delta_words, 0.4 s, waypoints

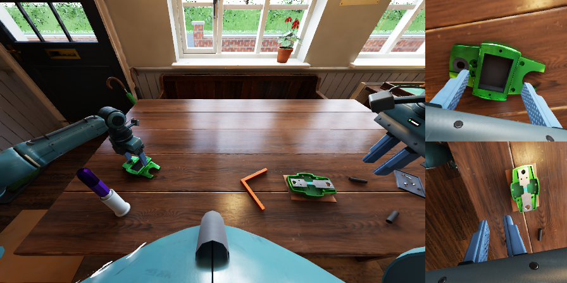R 350 241 188, 0 100 0, 6 0 100, 22. L -321 465 385, 1 100 -1, 93 -1 -37, 78. Base. Head 0 43. Camera 525, 0 68 73, 100 0 0

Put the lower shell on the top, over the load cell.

R tipaway 0 L left 3 down 26 away 1 tipaway 0 B500500500
